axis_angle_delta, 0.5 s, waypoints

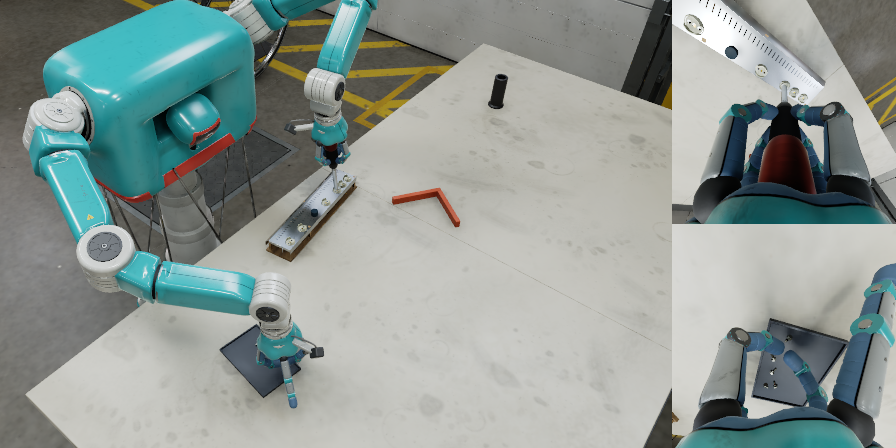R 587 -233 21, 4 6 -100, -61 -79 -7, 4, tips 0 -9 111, 96 0 108, 0 9 111, -95 0 109. L 358 201 165, -4 16 -99, -100 0 4, 23, tips 0 19 121, 18 0 121, 0 -17 121, -18 0 121. Base. Camera 1098 -713 1091, -45 56 -70, 78 63 0

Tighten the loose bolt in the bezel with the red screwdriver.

right position: 0.0 0.0 0.0; gripper: 0.5; thumb: 0.0 0.0 0.0; index: -0.1 0.0 0.0; middle: 0.0 0.1 0.1; ring: -0.1 0.0 -0.1
left position: -0.2 1.8 0.3; rotation: -0.99 -0.17 0.00 10.6; gripper: 0.7; thumb: -0.1 -2.2 -1.4; index: -2.9 0.5 -2.1; middle: -0.4 2.7 -1.8; ring: 3.1 0.5 -2.3
base: 0.0 0.0 0.0
